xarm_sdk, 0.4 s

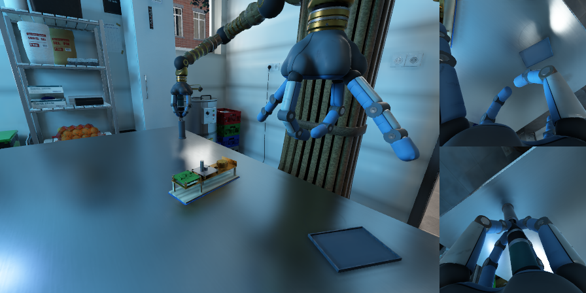R 409 -576 149, 10 12 -99, 97 23 12, 22, tips 0 -17 176, 21 4 178, 0 25 179, -20 2 176. L 581 322 240, 0 1 -100, -99 15 0, 15, tips 0 17 163, 146 0 157, -1 -17 163, -146 0 157. Base. Camera 945 519 345, -57 -76 -32, -80 60 1
right.set_servo_cartesian([408.9, -576.0, 149.4, 172.8, -5.6, 104.0])
right.set_gripper_position(98)
right.move_thumb(0.0, -16.9, 175.8)
right.move_index(21.0, 4.1, 178.1)
right.move_middle(-0.4, 25.1, 179.0)
right.move_ring(-20.3, 2.5, 176.0)
left.set_servo_cartesian([581.4, 322.0, 240.1, 180.0, 0.4, -98.6])
left.set_gripper_position(65)
left.move_thumb(0.0, 17.4, 163.3)
left.move_index(146.1, -0.1, 157.4)
left.move_middle(-0.5, -17.1, 163.1)
left.move_ring(-146.5, 0.2, 156.9)
base.move(0.0, 0.0, 0.0)

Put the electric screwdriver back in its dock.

right.set_servo_cartesian([408.3, -575.4, 136.0, 172.7, -5.4, 104.0])
right.set_gripper_position(33)
right.move_thumb(0.0, 7.7, 158.8)
right.move_index(-18.1, 6.8, 148.1)
right.move_middle(1.6, -16.9, 149.0)
right.move_ring(14.7, 5.1, 151.9)
left.set_servo_cartesian([581.0, 322.0, 240.4, 180.0, 0.3, -98.6])
left.set_gripper_position(64)
left.move_thumb(0.0, 17.9, 163.4)
left.move_index(146.1, -0.1, 157.5)
left.move_middle(-0.6, -17.0, 163.1)
base.move(-0.1, 0.0, 0.0)
